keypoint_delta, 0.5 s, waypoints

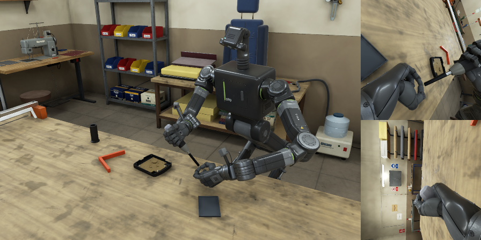R -30 494 1048, 14 -40 -91, -85 43 -32, 0, tips 35 64 103, 20 37 68, 5 36 68, -9 32 64, -22 30 63. L 70 669 1076, -34 16 93, 76 -53 37, 0, tips 17 -39 106, 19 -51 108, 7 -45 63, -10 -43 56, -22 -42 51. Base. Camera 734, -1 39 92, 100 2 0

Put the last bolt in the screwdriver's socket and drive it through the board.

R502500500499501499499501499t499503498i502509489m500508490r499511488l500511484 L491505497518487506517488510t501494497i501505497m500500500r500500500l500500500 B500500500
